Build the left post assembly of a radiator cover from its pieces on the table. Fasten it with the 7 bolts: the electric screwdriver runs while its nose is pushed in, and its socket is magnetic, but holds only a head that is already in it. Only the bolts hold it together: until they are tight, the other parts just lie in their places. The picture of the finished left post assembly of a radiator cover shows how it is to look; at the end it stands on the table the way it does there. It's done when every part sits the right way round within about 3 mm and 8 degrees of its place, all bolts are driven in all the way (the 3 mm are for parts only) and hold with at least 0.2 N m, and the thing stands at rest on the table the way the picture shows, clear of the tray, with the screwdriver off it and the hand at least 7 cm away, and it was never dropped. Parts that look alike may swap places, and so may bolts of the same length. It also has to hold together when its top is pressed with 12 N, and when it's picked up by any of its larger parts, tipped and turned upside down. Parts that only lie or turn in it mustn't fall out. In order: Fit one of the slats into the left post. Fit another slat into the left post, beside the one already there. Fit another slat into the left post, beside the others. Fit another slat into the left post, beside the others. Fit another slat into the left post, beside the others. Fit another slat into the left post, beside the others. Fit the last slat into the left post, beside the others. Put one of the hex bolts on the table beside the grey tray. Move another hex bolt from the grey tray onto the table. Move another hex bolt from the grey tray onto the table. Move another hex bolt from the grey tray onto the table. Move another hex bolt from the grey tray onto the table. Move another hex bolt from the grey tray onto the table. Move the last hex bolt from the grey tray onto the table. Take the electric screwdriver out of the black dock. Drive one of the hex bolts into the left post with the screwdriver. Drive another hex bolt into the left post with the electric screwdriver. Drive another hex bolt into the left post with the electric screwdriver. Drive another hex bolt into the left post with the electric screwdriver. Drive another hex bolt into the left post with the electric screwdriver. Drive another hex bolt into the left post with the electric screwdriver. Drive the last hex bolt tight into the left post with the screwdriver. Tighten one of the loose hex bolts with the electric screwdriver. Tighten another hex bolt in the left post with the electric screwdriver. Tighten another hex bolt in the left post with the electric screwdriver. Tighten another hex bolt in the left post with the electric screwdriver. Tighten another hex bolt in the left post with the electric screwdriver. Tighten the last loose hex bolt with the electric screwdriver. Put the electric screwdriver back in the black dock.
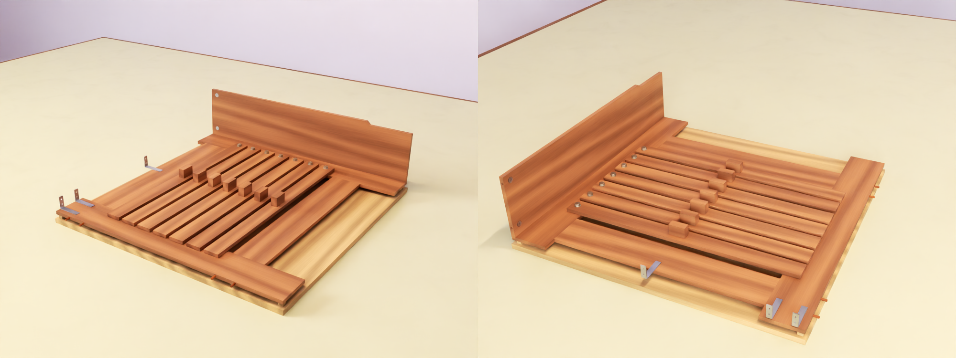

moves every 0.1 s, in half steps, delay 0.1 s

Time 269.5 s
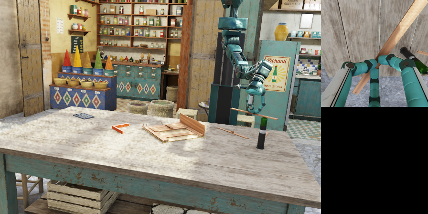C513 R627581606501600501572499569008t500497650i515509651m486508651e633537681

R477504517504532493500i485495493m514495493
R471516519507542493500i485495493m515495493
R467524521507548496500i485495493m515495493
R462530521506550497500i485495493m515495493
R460534522504550499500i485495493m515495493
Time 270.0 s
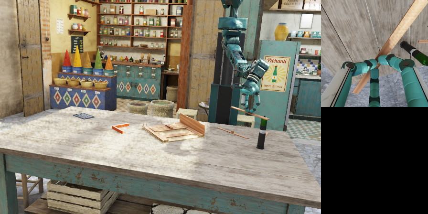C513 R621583610506600504590493544008t500497650i515509651m486508652e630536680

R462534524503550500500i485495493m515495493
R462534524503550500500i485495493m515495493
R457534525503550503500t500502499i485495493m515495493
R453532529503550506500i485495492m515495492
R452532530503550506500i485495492m515495492
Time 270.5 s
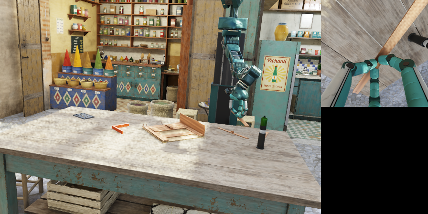C513 R610593616508600503600492498008t500497650i515509651m486508652e624535680

R450532532500550506500i485495492m515495492
R452530530498550507500i485495493m515495493
R453530532500550508500i485496493m515495492
R453530532498550507500i485496493m515495493
R456532532500550506500i485496493m515495493
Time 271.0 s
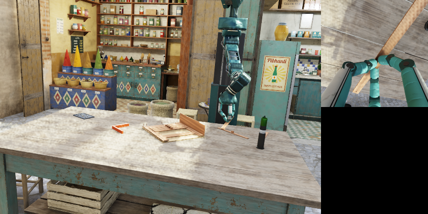C513 R597601624503600501588497453008t500497650i515509651m486508652e618537681

R456536535499550504500i485496493m515495493
R454534536497550506500i485495493m515495492
R456536538497550503500i485495493m515495492
R456532535496550501500i485495493m515495492
R459532532494550500500i485496493m515495493
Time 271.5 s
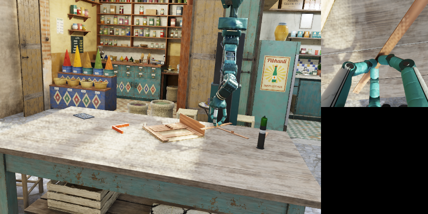C513 R584612635498600498553499415008t500497650i515509651m486508652e608538684

R464532532494550500500i485496493m515495493
R467528529493550498500i485495493m515495493
R469526528494550497500i485495493m515495492
R467524526494550497500i485495493m515495492
R467522526494550497500i485495493m515495492
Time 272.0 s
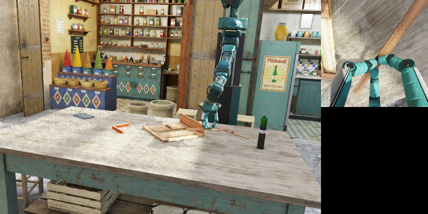C513 R574620642497600493508493401008t500497650i515509651m486508652e598540688

R467520526494550497500i485496493m515495493
R469516525494550497500i485496493m515495493
R469512525496550496500i485496493m515495493
R469510525497550497500i485495493m515495492
R466510525499550499500i484495493m515495492
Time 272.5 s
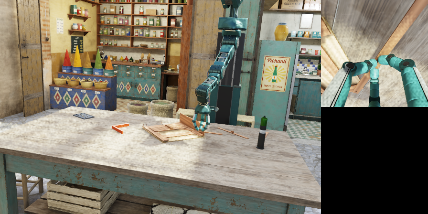C513 R565624649496599490462489408008t500497650i515509651m486508652e590542693

R466510528500550497500i484495493m515495492
R466504528500550497500i485496493m515496493
R467500526500550497500i485496493m515496493
R470500526503550497500i485496493m515496493
R470498529503550497500i485496493m515496493
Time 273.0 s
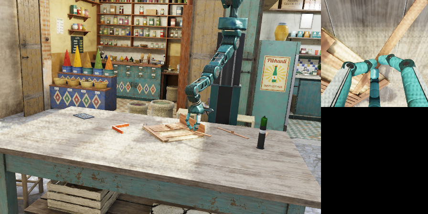C513 R557626656494600493427490432008t500497650i515509652m486508652e584543698

R467496529503550497500i485496492m515496492
R467498532504550496500t500501499i484496492m515496492
R467498532504550496500i485496493m515496493
R468500534504550496500i485496493m515496493
R467500535504550499500i485496493m515496493
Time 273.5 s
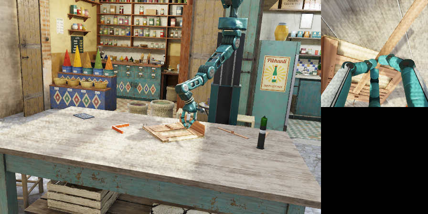C513 R548625665496600500403496478008t500497650i515509651m486508652e576545706

R467502535504550499500i485496493m515496493
R468504536503550497500i485496493m515496493
R470506538503550497500i485496493m515496493
R471510542501550499500i485496493m515496493
R473512543501550501500i485496493m515496493
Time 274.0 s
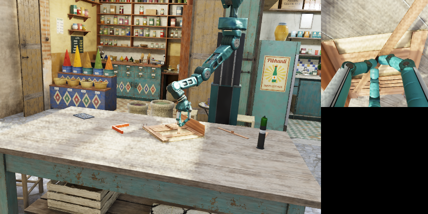C513 R540626674499600504402498520008t500497650i515509651m486508652e573548714

R475516544501550501500i485496493m515496493
R475516544499550501500i485496493m515496493
R478518544497550503500i485496493m515496493
R482518542497550503500i485496493m515496493
R485518539497546503500i485496493m515496493
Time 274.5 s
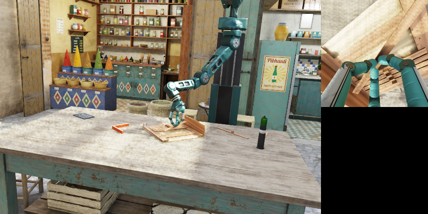C513 R533631687501600504425498566008t500497650i515509651m486508652e576560729

R487518535497542503500i485496493m515496493
R488518531496536501500i485496493m515496493
R491520525496528501500i485496493m515496493
R496524516497518503500i485496493m515496493
R500526508499510501500i485496493m515496493
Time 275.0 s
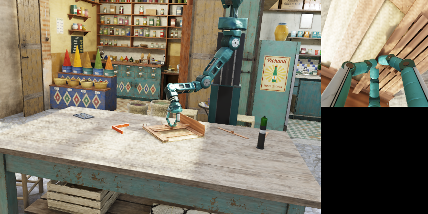C513 R530636695500600501451499587008t500497650i515509651m486508652e580565736

R501518501i485496493m515496493
Ri485496493m515496493
Ri485496493m515496493
Ri485496493m515496493
Ri485496493m515496493
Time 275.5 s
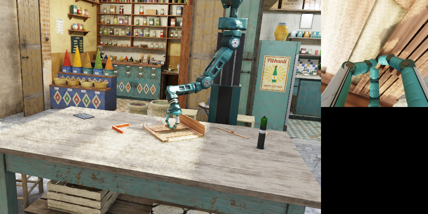C513 R530639696500600500454500589008t500497650i515509651m486508652e580565736

R501500501500502500500i485496493m515496493
Ri485496493m515496493
R500500500i485496493m515496493
Rt500501500i485496493m515496493
Ri485496493m515496493
Ri485496493m515496493
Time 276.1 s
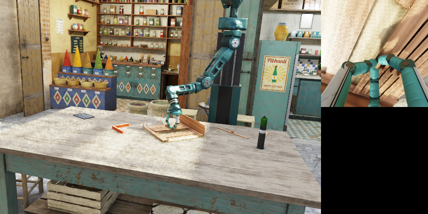C513 R530639696500600500454500589008t500497650i515509651m486508652e581566736

Ri485496492m515496492
Ri485496492m515496492
Ri485496492m515496492
Ri485496493m515496493
Ri485496493m515496493
Rt500501499i485496493m515496493
Ri485496493m515496493
Ri485496493m515496493
Ri485496493m515496492
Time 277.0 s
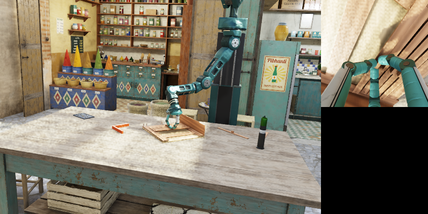C513 R530639696500600500454500589008t500497650i515509651m486508651e581566736

Ri485496493m515496492
Ri485496493m515496492
R500502500i485496493m515496493
R500504500501498499500i485496493m515496493
R500506500i485496493m515496493
